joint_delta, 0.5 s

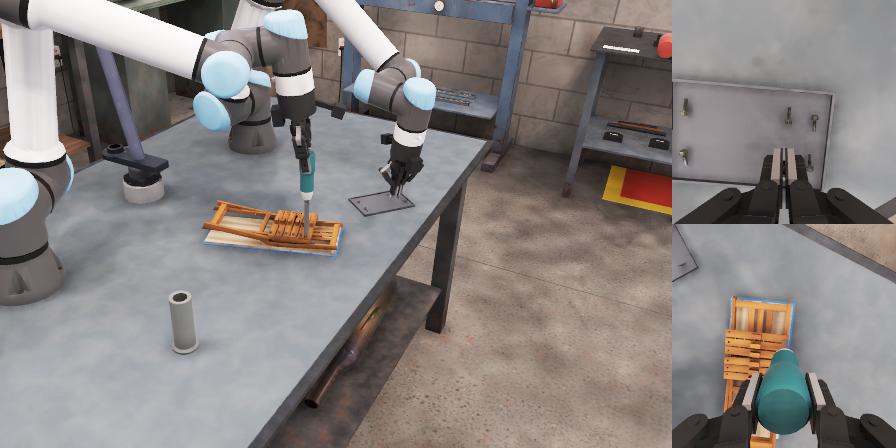R joints 28 9 101 118 89 3, 497 -29 231, 12 7 -99, 43 -90 -1, 34. L joints 2 24 105 120 96 149, 591 289 48, -17 11 -98, 55 83 0, 2. Camera 1077 -1069 772, -38 78 -51, 89 45 3

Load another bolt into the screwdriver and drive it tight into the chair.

R500502504506500500466 L469423516482350262498
